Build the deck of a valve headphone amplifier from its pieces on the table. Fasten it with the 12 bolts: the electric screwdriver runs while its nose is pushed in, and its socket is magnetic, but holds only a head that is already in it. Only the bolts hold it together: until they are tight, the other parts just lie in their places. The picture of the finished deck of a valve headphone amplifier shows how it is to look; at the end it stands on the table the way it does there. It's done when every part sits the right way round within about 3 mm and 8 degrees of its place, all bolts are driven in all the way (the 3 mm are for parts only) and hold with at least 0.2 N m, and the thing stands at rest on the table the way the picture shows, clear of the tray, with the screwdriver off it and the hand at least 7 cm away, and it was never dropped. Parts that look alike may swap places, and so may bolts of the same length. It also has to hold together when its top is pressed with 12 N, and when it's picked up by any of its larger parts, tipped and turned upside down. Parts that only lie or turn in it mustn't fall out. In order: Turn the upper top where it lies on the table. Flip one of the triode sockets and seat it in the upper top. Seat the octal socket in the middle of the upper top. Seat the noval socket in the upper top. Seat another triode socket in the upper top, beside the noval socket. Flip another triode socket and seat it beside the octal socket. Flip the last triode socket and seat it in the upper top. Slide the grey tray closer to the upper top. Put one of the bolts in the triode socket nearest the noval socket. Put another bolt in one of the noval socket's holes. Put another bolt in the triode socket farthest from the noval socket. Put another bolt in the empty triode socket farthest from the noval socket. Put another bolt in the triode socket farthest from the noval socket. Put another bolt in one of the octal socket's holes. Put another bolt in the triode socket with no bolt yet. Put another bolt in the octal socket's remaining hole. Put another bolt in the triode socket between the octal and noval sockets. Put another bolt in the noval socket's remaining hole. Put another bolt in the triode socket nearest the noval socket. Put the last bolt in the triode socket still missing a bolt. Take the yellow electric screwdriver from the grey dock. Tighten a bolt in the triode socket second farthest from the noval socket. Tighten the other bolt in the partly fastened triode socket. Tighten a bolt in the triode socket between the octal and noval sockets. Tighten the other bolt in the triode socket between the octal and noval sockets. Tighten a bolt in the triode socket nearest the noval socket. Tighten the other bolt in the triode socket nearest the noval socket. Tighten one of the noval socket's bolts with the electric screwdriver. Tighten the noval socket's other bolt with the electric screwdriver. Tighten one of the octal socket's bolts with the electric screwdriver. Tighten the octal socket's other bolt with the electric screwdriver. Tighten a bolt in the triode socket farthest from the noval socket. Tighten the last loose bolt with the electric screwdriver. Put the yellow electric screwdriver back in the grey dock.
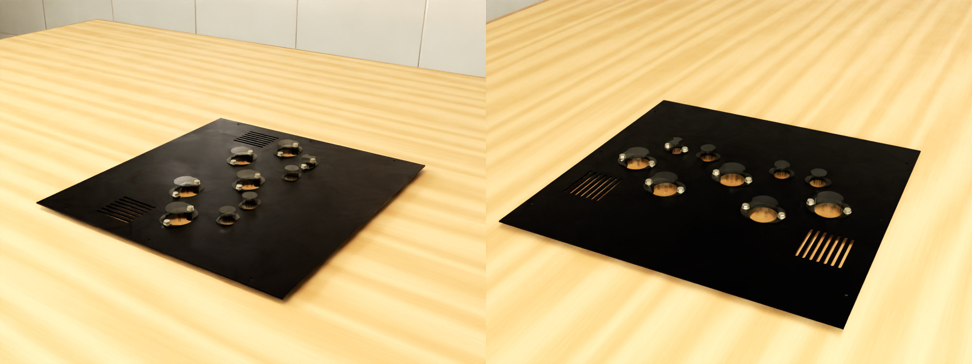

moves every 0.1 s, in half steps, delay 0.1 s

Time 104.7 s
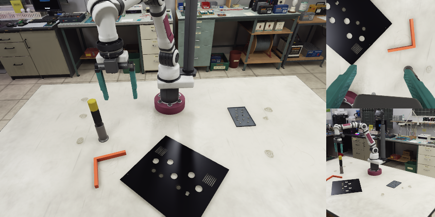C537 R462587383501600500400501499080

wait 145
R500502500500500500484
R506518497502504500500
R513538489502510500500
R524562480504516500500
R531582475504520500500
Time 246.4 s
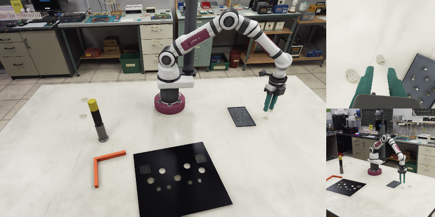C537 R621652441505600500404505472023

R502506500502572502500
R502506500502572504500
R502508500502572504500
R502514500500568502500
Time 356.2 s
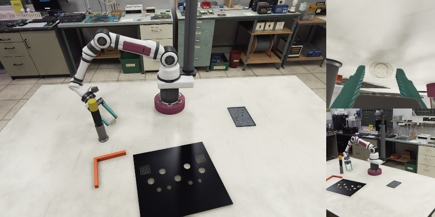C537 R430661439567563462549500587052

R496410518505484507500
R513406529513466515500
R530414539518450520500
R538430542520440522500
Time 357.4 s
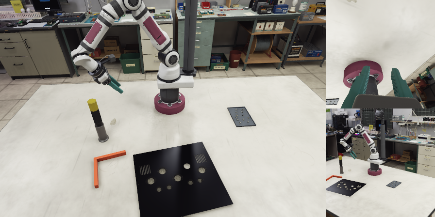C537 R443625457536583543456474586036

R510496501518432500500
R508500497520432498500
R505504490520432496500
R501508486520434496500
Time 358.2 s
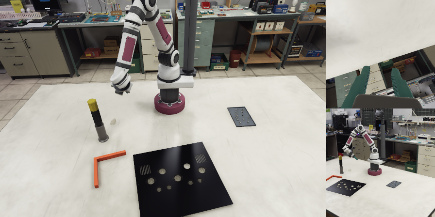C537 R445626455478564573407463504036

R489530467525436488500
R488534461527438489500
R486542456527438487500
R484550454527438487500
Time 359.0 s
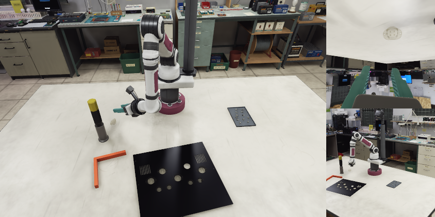C537 R439644438428546552439494421036

R487566489503484492500
R488556497
R494540501
hold
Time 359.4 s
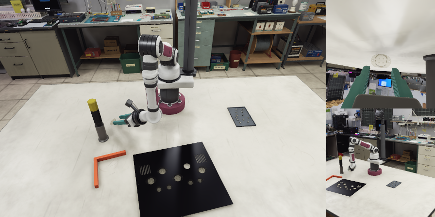C537 R436658435424547544451501413036

hold
R500500500
hold
hold
hold
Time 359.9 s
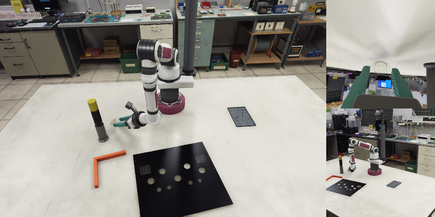C537 R436661436424548543451500413036

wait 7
R494504503
R485508509
R481510510
R483510508
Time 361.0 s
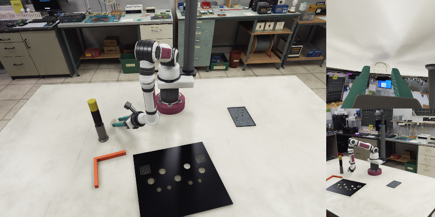C537 R434662437424548543451500413036

R487510507498498500500
R489508507
R493506505
hold
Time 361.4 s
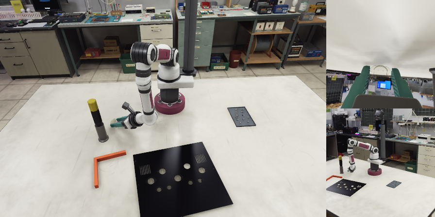C537 R431664438424549542451500413036

R498502500
R498500500500500500464
hold
hold
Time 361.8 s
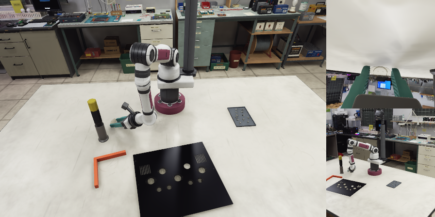C537 R431664438424549542451500413036

hold
hold
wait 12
R500498500
R500480502
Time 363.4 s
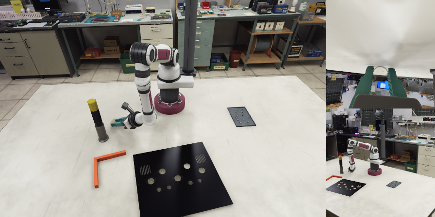C537 R431664438423549542451500413023

R504460498498502502500
R520450484487508511500
R535452465472514523500
R549464454457520530500
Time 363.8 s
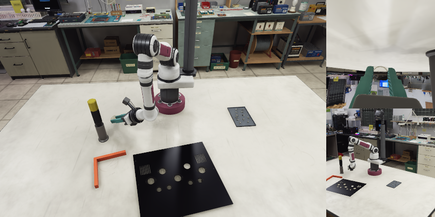C537 R433656436423548542449492414023

R553478449449524533500
R555488447445528533500
R553490449441528531500
R553492451439530526500
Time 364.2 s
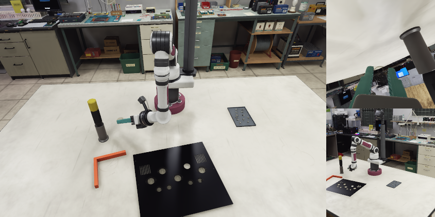C537 R444652426419544539443451434023

R551494453439530524500
R551496455442532521500
R548498456440534520500
R548498458440536518500
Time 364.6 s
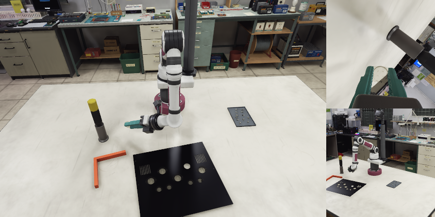C537 R455650417419546537444422474023

R548498460442538517500
R548498460442540515500
R548498460442542515500
R548498460444544515500
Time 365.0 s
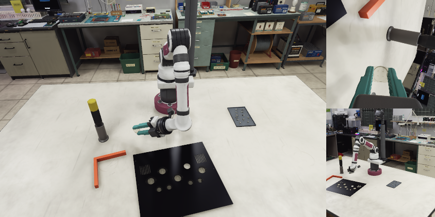C537 R465650409424552539453414522023

R548498462445544513500
R548502464447546511500
R550504465449548509500
R550504465451550509500
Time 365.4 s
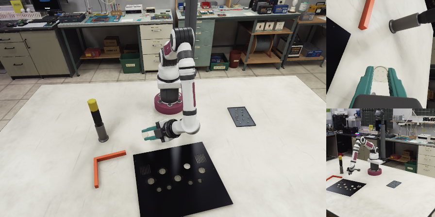C537 R475650401431560541475427564023

R548502462451552509500
R548502464453554510500
R550504465455556508500
R551504467457558508500
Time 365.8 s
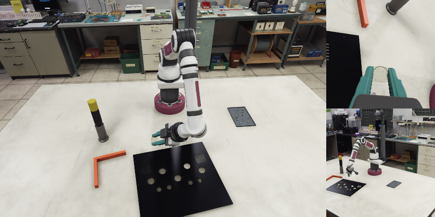C537 R485650394442569543508453588023

R552504465459560506500
R554504465463562507500
R554506465465564505500
R556506465467564505500
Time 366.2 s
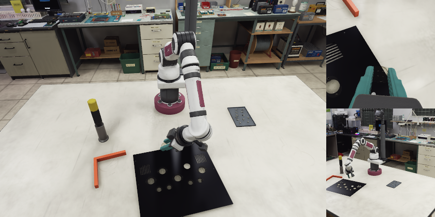C537 R496651386457578545547478585023

R556508465469564505500
R558510465473566505500
R558512465478568504500
R556518463480568502500
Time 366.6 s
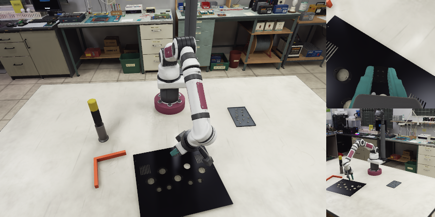C537 R507652379473586544581495558023

R551524467484562500500
R538534476488546501500
R523538486494528499500
R511526493496514500500
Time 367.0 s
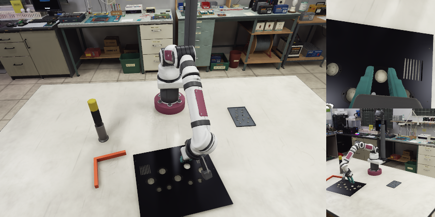C537 R516658373488589543597501524023

R502512498
hold
R500500500
hold
hold
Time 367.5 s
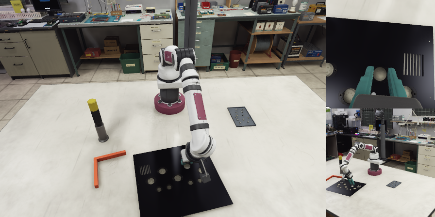C537 R517660373490590543598501520023

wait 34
R500506500
R500510500502498500500
R500512498
R500510500500500500500
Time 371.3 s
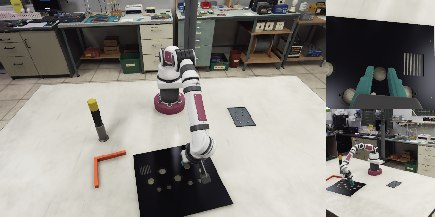C537 R517661373490590543598501521023

R500508500
R498504500
R498504502504500500500
R496502504506500501500
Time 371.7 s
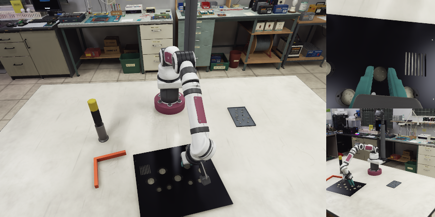C537 R517663373490590543598501521023

R498502504508500501500
R498502504508500503500
R500502502506500503500
R502502502504500502500
